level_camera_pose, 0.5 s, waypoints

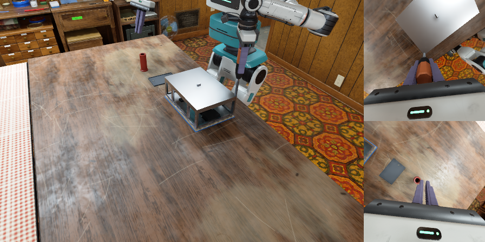R -243 523 1396, -25 95 -19, -84 -11 53, 8. L 241 501 928, 1 100 0, 2 0 100, 34. Base. Camera 1522, 0 65 76, 100 0 0
R439631599475595481416489553008 L560625482501600500502500600034 B500500500

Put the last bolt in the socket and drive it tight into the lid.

R439631599475595481416489553009 L561617482501600500502500600024
